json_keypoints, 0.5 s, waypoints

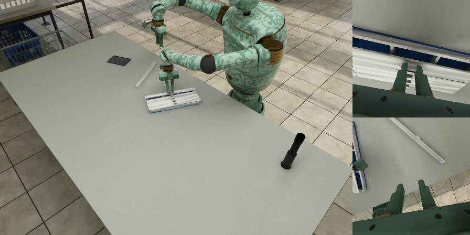R 541 -250 226, 0 0 -100, 22 -98 0, 30. L 559 12 52, 3 36 -93, -100 7 0, 17. Base. Camera 899 1129 965, -23 -68 -70, -95 33 -1
{"right": {"points": [540.6, -249.7, 345.7, 535.2, -225.3, 225.7, 545.9, -274.0, 225.6]}, "left": {"points": [555.8, -31.6, 164.0, 540.6, 13.2, 52.2, 577.4, 10.7, 52.3]}, "base": [0.0, 0.0, 0.000]}

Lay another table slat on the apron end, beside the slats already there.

{"right": {"points": [540.4, -249.6, 345.7, 535.0, -225.2, 225.8, 545.7, -273.9, 225.7]}, "left": {"points": [554.9, -30.7, 160.7, 548.3, 12.8, 48.6, 568.3, 11.5, 48.7]}, "base": [0.0, -0.1, 0.000]}
